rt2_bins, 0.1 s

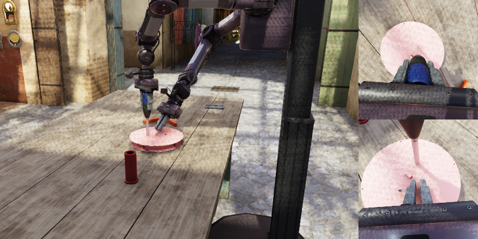R 471 56 819, 34 62 -71, 88 -48 0, 9. L 505 114 932, 0 1 -100, 83 -56 -1, 37. Base. Camera 35 1320 1273, 25 -92 -30, -96 -26 1

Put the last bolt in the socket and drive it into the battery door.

0 128 128 128 128 128 128 233 128 128 128 128 128 128 255 128 128 128
